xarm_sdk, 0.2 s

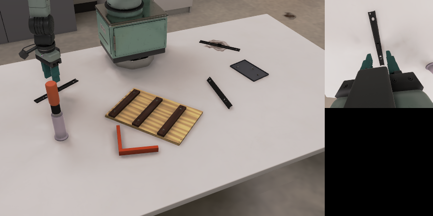R 126 -386 74, 0 0 -100, 91 42 0, 42. Camera 1382 -508 884, -70 34 -63, 42 91 2
arm.set_servo_cartesian([125.7, -386.1, 73.6, 180.0, 0.2, 115.1])
arm.set_gripper_position(379)

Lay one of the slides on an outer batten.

arm.set_servo_cartesian([125.7, -386.0, 72.6, 180.0, 0.2, 115.0])
arm.set_gripper_position(153)
